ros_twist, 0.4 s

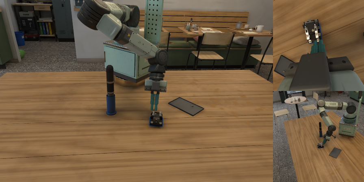R 223 332 42, 38 24 -89, 53 -85 0, 6. Camera 868 742 508, -70 -55 -45, -63 77 3

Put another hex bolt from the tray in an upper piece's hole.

twist: {linear: {x: 0.001, y: -0.001, z: -0.006}, angular: {x: 0.00, y: 0.00, z: 0.00}}
gripper: {position: 0.000}
